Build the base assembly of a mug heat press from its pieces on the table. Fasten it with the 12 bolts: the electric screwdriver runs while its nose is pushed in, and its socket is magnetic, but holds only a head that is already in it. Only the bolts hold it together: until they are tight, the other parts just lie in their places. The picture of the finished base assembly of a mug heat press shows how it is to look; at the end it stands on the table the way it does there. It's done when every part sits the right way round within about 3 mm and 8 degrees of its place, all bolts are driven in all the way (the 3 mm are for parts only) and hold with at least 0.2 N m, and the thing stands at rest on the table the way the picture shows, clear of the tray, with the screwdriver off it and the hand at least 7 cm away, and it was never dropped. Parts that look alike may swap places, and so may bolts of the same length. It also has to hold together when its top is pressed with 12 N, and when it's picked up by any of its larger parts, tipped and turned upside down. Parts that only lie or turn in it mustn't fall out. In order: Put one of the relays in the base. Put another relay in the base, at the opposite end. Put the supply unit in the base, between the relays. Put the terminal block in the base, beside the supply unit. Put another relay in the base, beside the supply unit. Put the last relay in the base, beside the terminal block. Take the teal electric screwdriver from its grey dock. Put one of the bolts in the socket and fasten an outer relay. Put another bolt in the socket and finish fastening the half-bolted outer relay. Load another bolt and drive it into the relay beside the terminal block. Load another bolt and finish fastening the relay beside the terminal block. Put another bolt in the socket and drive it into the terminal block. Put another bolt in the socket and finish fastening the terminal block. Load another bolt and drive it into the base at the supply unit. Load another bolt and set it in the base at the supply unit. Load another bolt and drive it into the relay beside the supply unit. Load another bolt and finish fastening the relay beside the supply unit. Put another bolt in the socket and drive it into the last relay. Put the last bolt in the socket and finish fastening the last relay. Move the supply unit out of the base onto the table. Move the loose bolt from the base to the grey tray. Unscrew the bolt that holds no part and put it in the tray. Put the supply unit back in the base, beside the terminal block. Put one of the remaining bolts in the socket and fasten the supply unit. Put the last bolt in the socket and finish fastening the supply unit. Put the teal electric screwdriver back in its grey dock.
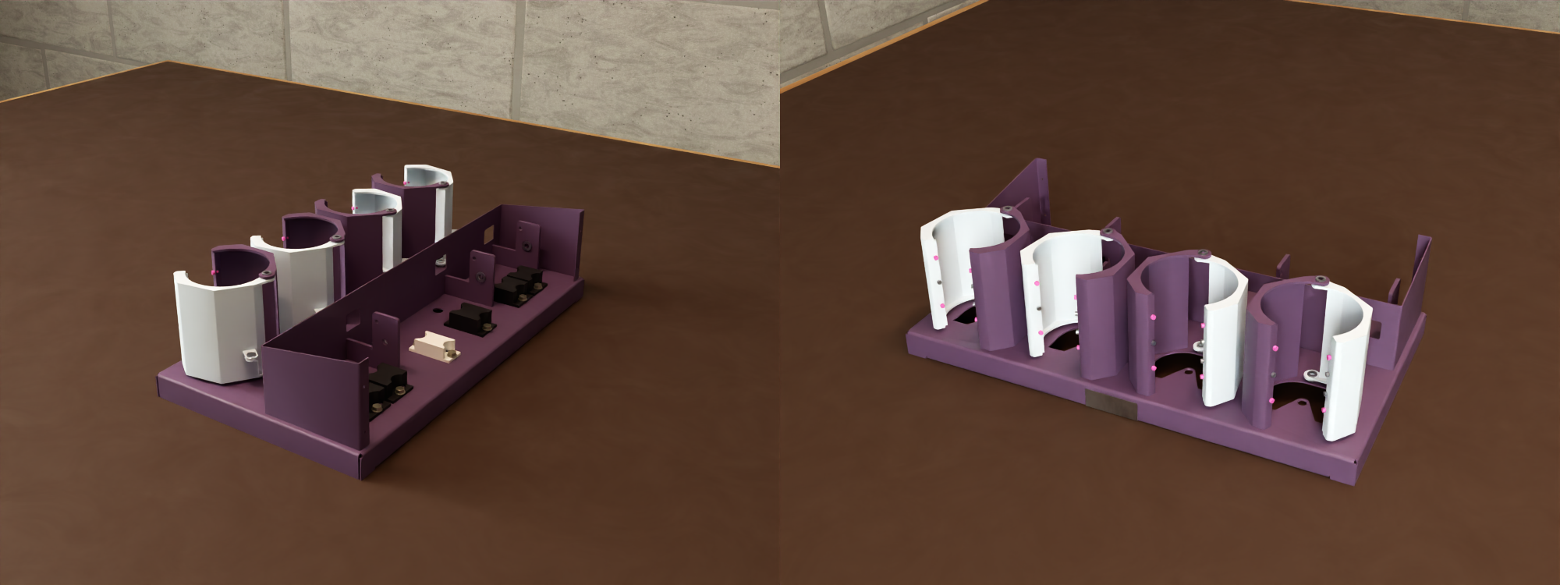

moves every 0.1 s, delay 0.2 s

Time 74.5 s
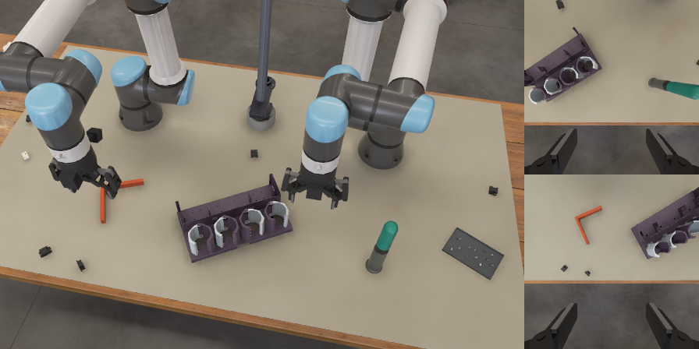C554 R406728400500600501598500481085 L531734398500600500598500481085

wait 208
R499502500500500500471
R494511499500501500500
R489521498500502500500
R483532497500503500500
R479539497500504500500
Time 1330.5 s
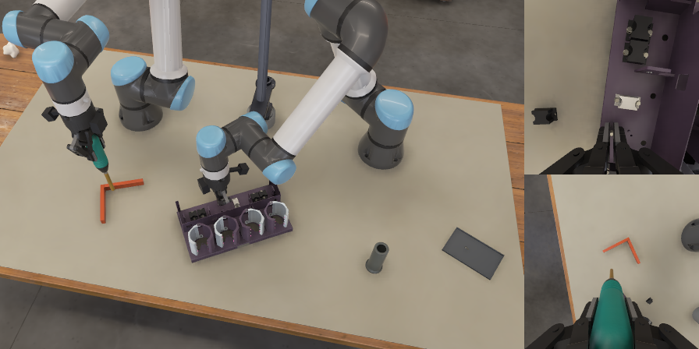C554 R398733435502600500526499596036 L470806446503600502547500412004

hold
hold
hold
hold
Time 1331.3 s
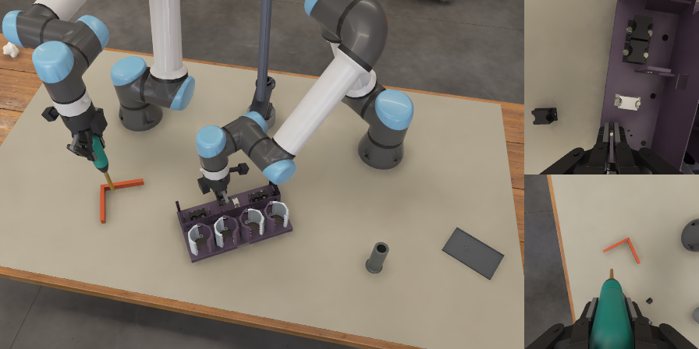C554 R398733435502600500526499596036 L470806446503600502547500412004

hold
hold
hold
hold
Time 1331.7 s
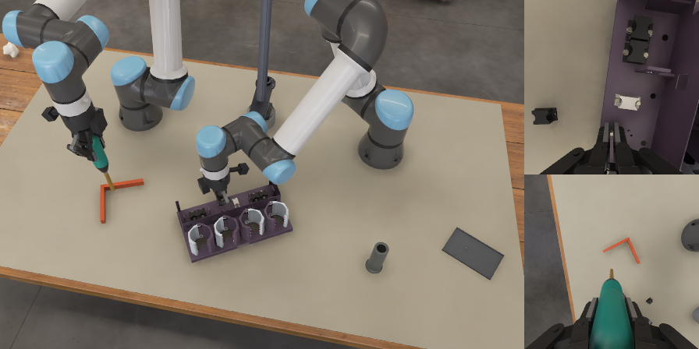C554 R398733435502600500526499596036 L470806446503600502547500412004

hold
hold
hold
hold
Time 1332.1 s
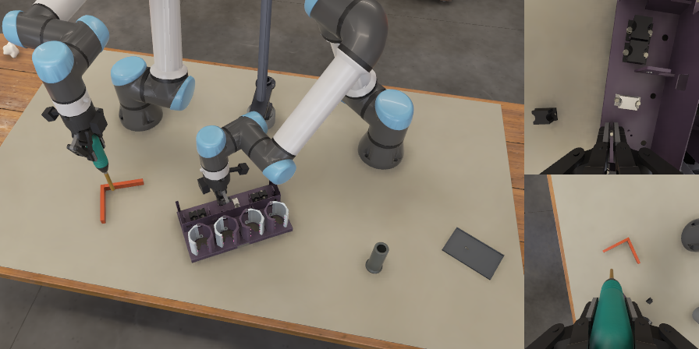C554 R398733435502600500526499596036 L470806446503600502547500412004

hold
hold
hold
hold
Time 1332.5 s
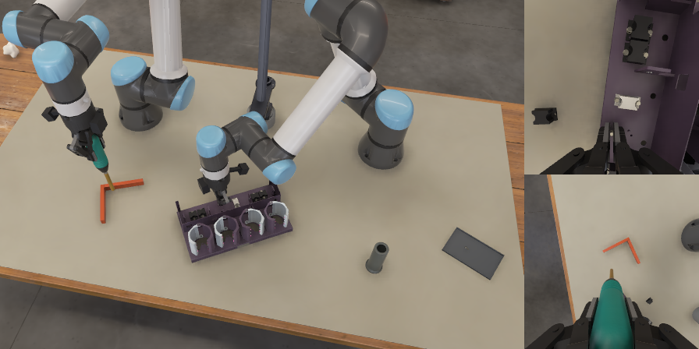C554 R398733435502600500526499596036 L470806446503600502547500412003

hold
hold
hold
hold
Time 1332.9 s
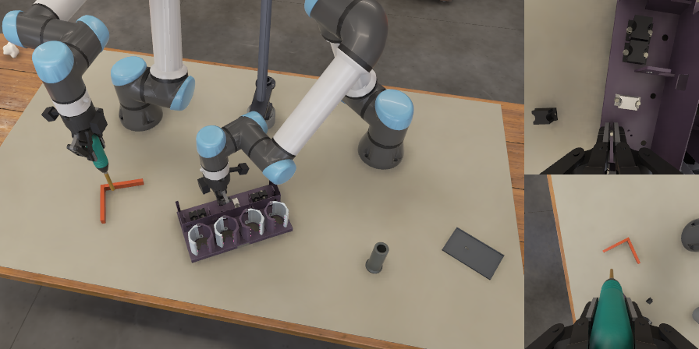C554 R398733435502600500526499596036 L470806446503600502547500412003

hold
hold
hold
hold
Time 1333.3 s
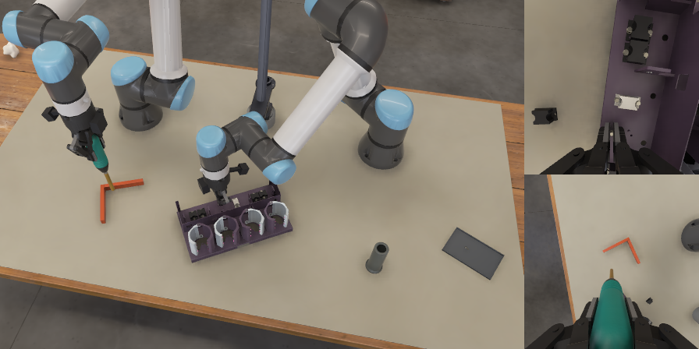C554 R398733435502600500526499596036 L470806446503600502547500412003

L500501500500499500500
L500501500500497500500
L500502500500496500500
L500503500500497500494
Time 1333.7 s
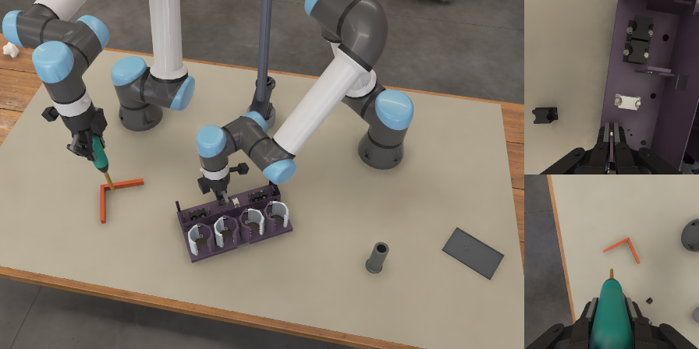C554 R398733435502600500526499596036 L470805446502600502548500412000

hold
hold
hold
hold
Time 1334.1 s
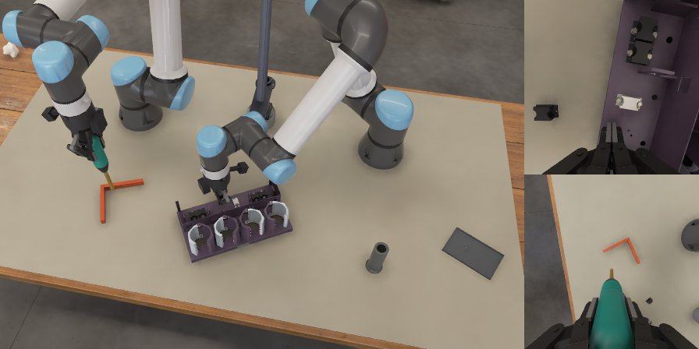C554 R398733435502600500526499596036 L470805446502600502551500414000

hold
hold
hold
hold
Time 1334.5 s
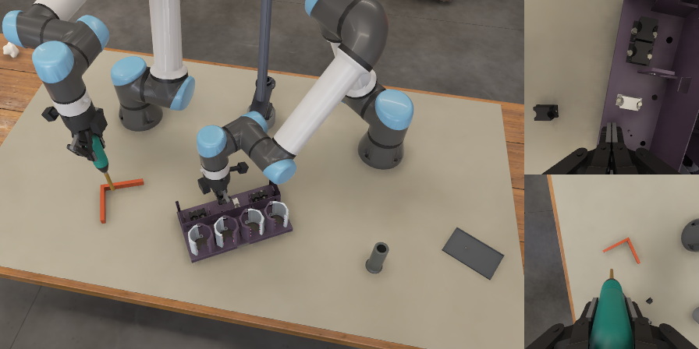C554 R398733435502600500526499596036 L470805446502600502551500414000

hold
hold
hold
hold
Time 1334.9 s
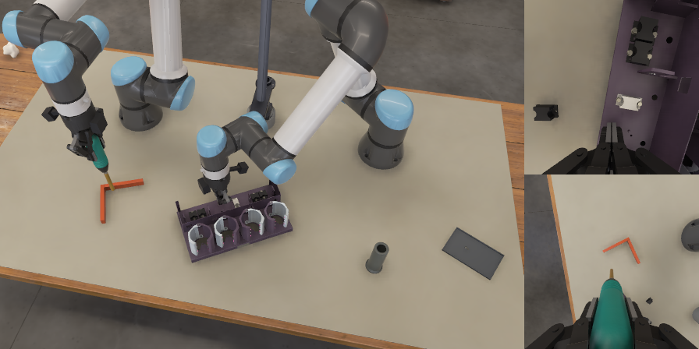C554 R398733435502600500526499596036 L470805446502600502551500414000

hold
hold
hold
hold
